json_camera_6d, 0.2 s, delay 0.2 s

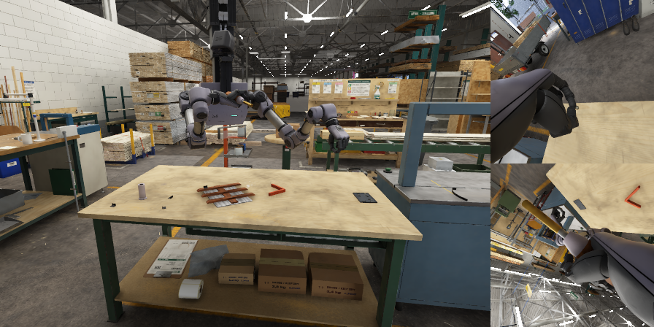R 10 -328 1200, 77 -63 5, 53 68 51, 0, tips 35 63 104, 21 37 69, 5 36 69, -11 31 65, -25 29 62. L 440 -48 1315, -1 97 25, -40 -24 89, 0, tips 16 -41 107, 21 -52 109, 5 -44 67, -12 -41 60, -27 -39 54. Base. Camera 1384, 0 -97 -26
{"right": {"position": [0.010, -0.328, 1.200], "rotation": [0.355, 0.367, -0.860, 0.528, 0.680, 0.509], "gripper": 0.000, "thumb": [0.035, 0.063, 0.104], "index": [0.021, 0.037, 0.069], "middle": [0.005, 0.036, 0.069], "ring": [-0.011, 0.031, 0.065], "little": [-0.025, 0.029, 0.062]}, "left": {"position": [0.440, -0.048, 1.315], "rotation": [-0.917, 0.092, -0.389, -0.400, -0.236, 0.886], "gripper": 0.000, "thumb": [0.016, -0.041, 0.107], "index": [0.021, -0.052, 0.109], "middle": [0.005, -0.044, 0.067], "ring": [-0.012, -0.041, 0.060], "little": [-0.027, -0.039, 0.054]}, "base": [0.000, 0.000, 0.000]}

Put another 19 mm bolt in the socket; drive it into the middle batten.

{"right": {"position": [0.010, -0.329, 1.199], "rotation": [0.353, 0.368, -0.860, 0.525, 0.683, 0.508], "gripper": 0.000, "thumb": [0.034, 0.065, 0.102], "index": [0.021, 0.044, 0.057], "middle": [0.006, 0.046, 0.058], "ring": [-0.011, 0.041, 0.052], "little": [-0.026, 0.038, 0.047]}, "left": {"position": [0.439, -0.049, 1.315], "rotation": [-0.915, 0.099, -0.391, -0.403, -0.233, 0.885], "gripper": 0.000, "thumb": [0.017, -0.044, 0.106], "index": [0.021, -0.048, 0.107], "middle": [0.005, -0.044, 0.067], "ring": [-0.011, -0.041, 0.060], "little": [-0.027, -0.039, 0.054]}, "base": [0.000, 0.000, 0.000]}
